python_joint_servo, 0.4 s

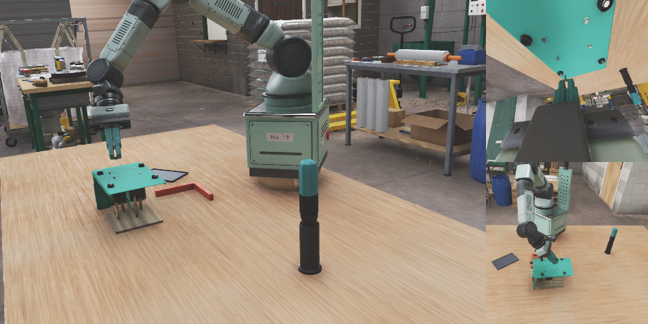R joints -26 49 14 94 41 45 60, 353 387 189, -34 51 -79, -84 -55 0, 5. Camera -294 1335 479, 30 -91 -29, -95 -30 -5
arm.servo_j([-0.452, 0.848, 0.238, 1.647, 0.718, 0.777, 1.048])
arm.gripper.move(0.005)

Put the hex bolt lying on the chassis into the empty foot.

arm.servo_j([-0.257, 0.979, 0.362, 1.535, 0.808, 0.983, 0.876])
